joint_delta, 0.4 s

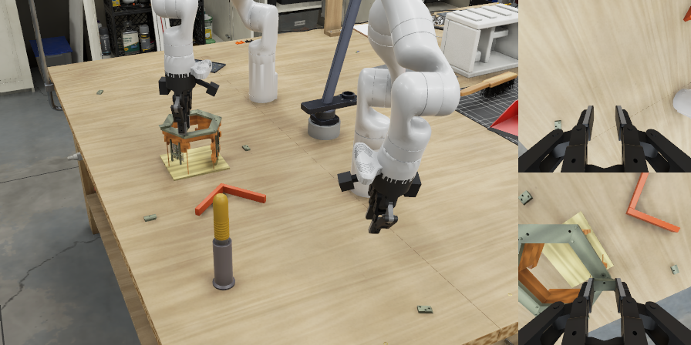R joints 35 44 -18 70 13 68 95, 472 73 165, 1 0 -100, 53 85 1, 28. L joints -53 29 14 99 -14 69 95, 267 640 166, -1 -29 -96, -37 -89 27, 30. Camera 864 1395 827, -36 -78 -51, -91 42 0

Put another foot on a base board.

R499499499500499500500490 L464529523534514326598500
